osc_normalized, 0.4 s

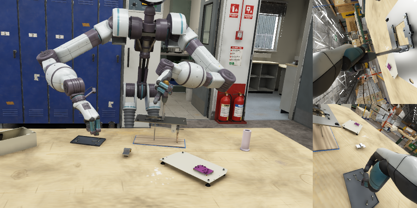R 664 -339 46, -5 11 -99, 90 43 0, 0, tips 24 45 133, 27 71 135, 8 54 93. L 713 40 258, 77 49 -40, -55 83 -6, 0, tips 85 -118 98, 31 -40 86, 8 -44 69. Base. Camera 1966 -312 532, -95 20 -24, 19 98 6

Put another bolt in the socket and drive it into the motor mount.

[0.000, 0.000, 0.000, 0.000, 0.000, 0.000, 1.00, 0.000, 0.000, 0.000, 0.000, 0.000, 0.000, 0.000, 0.000, 0.000, 0.000, 0.000, 0.000, 0.000, 0.000, 0.000, 1.00, 0.000, 0.000, 0.000, 0.000, 0.000, 0.000, 0.000, 0.000, 0.000, 0.000, 0.000, 0.000]
